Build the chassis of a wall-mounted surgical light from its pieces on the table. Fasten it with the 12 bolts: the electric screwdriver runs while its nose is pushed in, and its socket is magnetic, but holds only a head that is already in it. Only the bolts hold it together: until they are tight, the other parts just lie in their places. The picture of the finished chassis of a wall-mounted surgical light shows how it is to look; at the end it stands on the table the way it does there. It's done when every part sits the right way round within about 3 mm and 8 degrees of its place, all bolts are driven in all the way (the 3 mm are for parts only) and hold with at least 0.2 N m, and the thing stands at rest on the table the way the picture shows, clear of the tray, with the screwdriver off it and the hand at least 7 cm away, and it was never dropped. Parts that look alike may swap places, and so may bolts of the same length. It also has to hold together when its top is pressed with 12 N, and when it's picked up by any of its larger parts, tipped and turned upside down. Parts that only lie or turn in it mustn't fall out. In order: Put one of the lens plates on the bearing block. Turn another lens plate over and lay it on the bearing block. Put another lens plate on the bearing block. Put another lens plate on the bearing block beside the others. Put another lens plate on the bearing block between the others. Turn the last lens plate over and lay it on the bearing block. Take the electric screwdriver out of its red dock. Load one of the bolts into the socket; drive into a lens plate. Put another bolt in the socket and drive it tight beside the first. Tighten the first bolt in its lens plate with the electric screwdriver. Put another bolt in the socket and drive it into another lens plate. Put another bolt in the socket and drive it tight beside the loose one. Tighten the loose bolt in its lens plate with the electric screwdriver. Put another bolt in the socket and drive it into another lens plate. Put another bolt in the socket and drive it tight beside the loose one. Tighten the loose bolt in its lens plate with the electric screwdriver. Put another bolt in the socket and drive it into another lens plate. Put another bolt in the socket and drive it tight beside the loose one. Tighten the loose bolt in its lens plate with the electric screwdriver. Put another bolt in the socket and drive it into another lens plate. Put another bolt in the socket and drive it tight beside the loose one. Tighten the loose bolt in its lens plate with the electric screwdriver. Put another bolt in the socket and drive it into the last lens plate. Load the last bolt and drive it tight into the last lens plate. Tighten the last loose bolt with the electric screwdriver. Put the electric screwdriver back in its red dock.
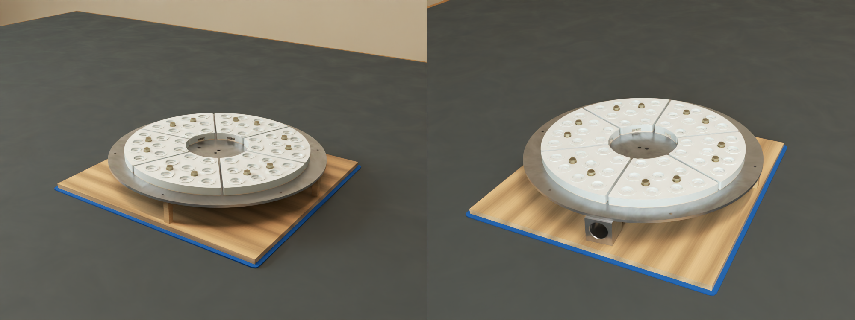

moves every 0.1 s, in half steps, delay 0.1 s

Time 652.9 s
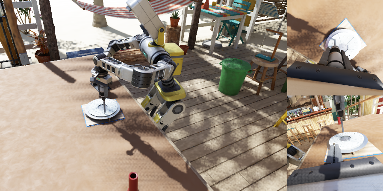C534 R442696562541513410409500458001e447660671 L449673512500600500418500558033e503615464

L500502500
L500502500
L500504500
hold
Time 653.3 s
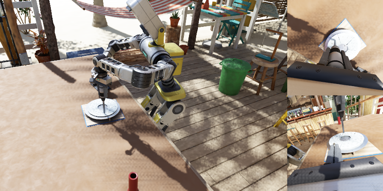C534 R442696562541513410409500458001e447660671 L449674512500600500418500558033e503615464

L500504500
hold
L502506501
hold
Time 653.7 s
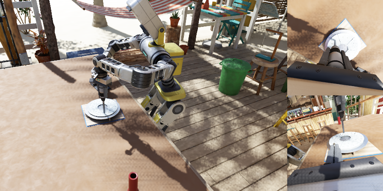C534 R442696562541513410409500458001e447660671 L449674512500600500418500558033e503615464

hold
hold
L500504500
hold
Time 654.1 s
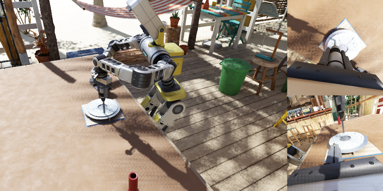C534 R442696562541513410409500458001e448660671 L449674512500600500418500558033e503615464

hold
hold
hold
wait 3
L500504500500506500500
